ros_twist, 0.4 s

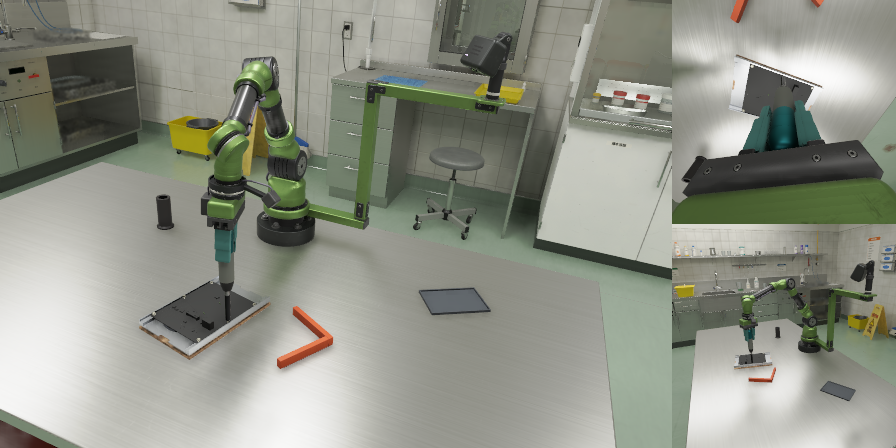R 456 98 194, 1 -5 -100, 95 31 0, 31. Camera 1200 601 703, -84 -31 -44, -38 92 7

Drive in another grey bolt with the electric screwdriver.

twist: {linear: {x: 0.003, y: -0.003, z: -0.003}, angular: {x: 0.00, y: 0.00, z: 0.00}}
gripper: {position: 0.000}
